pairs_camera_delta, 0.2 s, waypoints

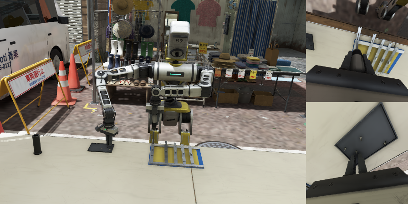R -275 260 1637, -4 93 36, -88 -21 43, 9. L 8 127 1617, -5 93 35, 100 6 -3, 30. Base. Camera 1608, 5 -94 -34

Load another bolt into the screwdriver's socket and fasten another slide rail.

R: position x=-2 y=+5 z=+0 rotation rx=-0.1 ry=+0.0 rz=+0.1 grip=+1 | L: position x=+0 y=+1 z=+1 rotation rx=+0.0 ry=+0.0 rz=+0.1 grip=-30
